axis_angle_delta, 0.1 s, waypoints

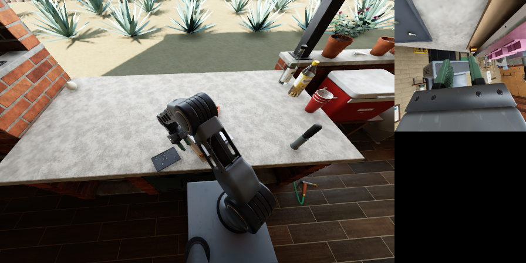R 383 201 75, -49 -48 -73, 70 -71 0, 34. Base. Head -4 54. Camera 13 162 716, 59 -4 -81, -7 -100 0

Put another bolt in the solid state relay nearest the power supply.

position: -1.0 8.4 -2.8; rotation: -0.37 0.17 0.91 43.4
base: 0.0 0.0 0.0
head: -0.1 0.0
